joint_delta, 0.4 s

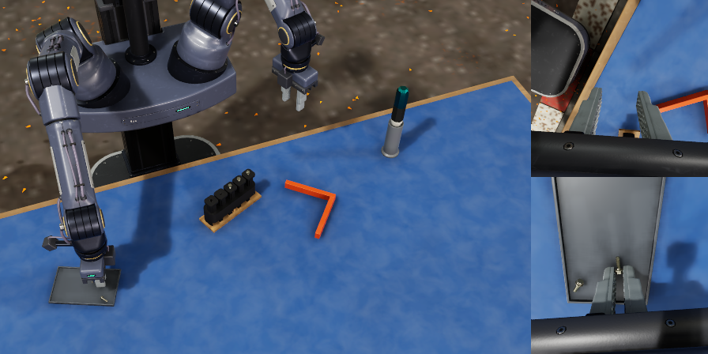R joints -2 60 -18 61 -5 57 102, 616 -267 16, -1 -1 -100, -96 27 1, 8. L joints -50 17 -67 113 -5 54 101, 372 299 172, 0 0 -100, 91 41 0, 38. Torso joints 457. Base. Camera 1579 -242 1469, -59 23 -77, 35 94 1

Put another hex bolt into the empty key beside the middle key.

R462447498549502511519492 L496498498502497497503500 B500500500
